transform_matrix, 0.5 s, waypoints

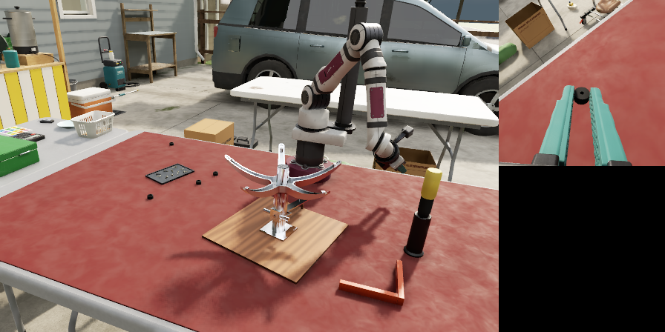R 62 304 109, -77 33 -55, 58 72 -37, 18. Camera 1217 218 557, -86 -32 -40, -36 93 3
matrix: -0.275 0.582 -0.765 0.062 0.606 0.723 0.332 0.304 0.746 -0.373 -0.551 0.109; gripper: 0.018

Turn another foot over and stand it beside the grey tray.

matrix: 0.002 0.804 -0.595 0.134 0.898 0.260 0.355 0.147 0.440 -0.535 -0.721 0.159; gripper: 0.013
